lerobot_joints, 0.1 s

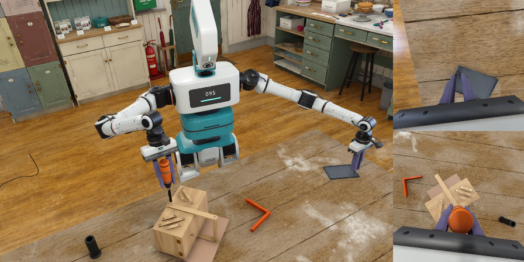R joints 85 56 -64 102 -97 99 -149, 514 -290 1049, 26 6 -96, 21 -98 0, 37. L joints 47 59 -33 41 -116 85 -12, 442 655 797, 0 0 -100, 27 -96 0, 18. Torso joints 369. Base. Camera 1415 -338 1854, -82 16 -55, 25 97 -8
{"right_j1.pos": 84.8, "right_j2.pos": 56.3, "right_j3.pos": -63.7, "right_j4.pos": 102.1, "right_j5.pos": -96.9, "right_j6.pos": 99.0, "right_j7.pos": -148.6, "right_grip.pos": 29, "left_j1.pos": 46.6, "left_j2.pos": 59.0, "left_j3.pos": -33.5, "left_j4.pos": 41.0, "left_j5.pos": -116.5, "left_j6.pos": 85.3, "left_j7.pos": -11.6, "left_grip.pos": 14, "t1.pos": 368.5, "forward.pos": 0.0, "left.pos": 0.0, "turn_left.pos": 0.0}

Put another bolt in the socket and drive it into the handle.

{"right_j1.pos": 84.1, "right_j2.pos": 56.6, "right_j3.pos": -63.9, "right_j4.pos": 103.0, "right_j5.pos": -97.2, "right_j6.pos": 98.3, "right_j7.pos": -148.2, "right_grip.pos": 0, "left_j1.pos": 46.5, "left_j2.pos": 59.0, "left_j3.pos": -33.4, "left_j4.pos": 41.1, "left_j5.pos": -116.4, "left_j6.pos": 85.3, "left_j7.pos": -11.6, "left_grip.pos": 14, "t1.pos": 368.6, "forward.pos": -0.1, "left.pos": 0.0, "turn_left.pos": 0.0}
